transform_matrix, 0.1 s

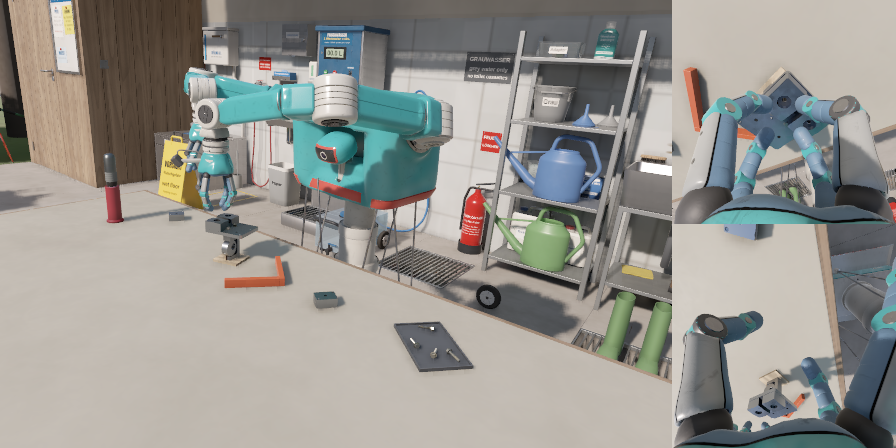R 395 -247 180, 0 1 -100, -58 81 1, 54, tips 0 -33 123, 96 0 109, 0 34 123, -96 0 108. L 497 -5 145, 2 0 -100, 42 -91 0, 32, tips 0 23 123, 23 0 123, 0 -22 123, -23 0 123. Base. Camera 1041 986 470, -66 -69 -31, -73 68 6
right matrix: -0.814 -0.581 -0.005 0.395 -0.581 0.814 0.006 -0.247 0.000 0.008 -1.000 0.180; gripper: 0.054; thumb: 0.000 -0.033 0.123; index: 0.096 0.000 0.109; middle: 0.000 0.034 0.123; ring: -0.096 0.000 0.108
left matrix: 0.906 0.423 0.017 0.497 0.423 -0.906 0.003 -0.005 0.016 0.005 -1.000 0.145; gripper: 0.032; thumb: 0.000 0.023 0.123; index: 0.023 0.000 0.123; middle: 0.000 -0.022 0.123; ring: -0.023 0.000 0.123
base: 0.000 0.000 0.000

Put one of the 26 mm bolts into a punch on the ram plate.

right index: 0.096 0.000 0.108; ring: -0.096 0.000 0.109
left matrix: 0.899 0.438 0.016 0.493 0.438 -0.899 0.003 0.008 0.015 0.004 -1.000 0.145; index: 0.023 0.000 0.124; ring: -0.023 0.000 0.124
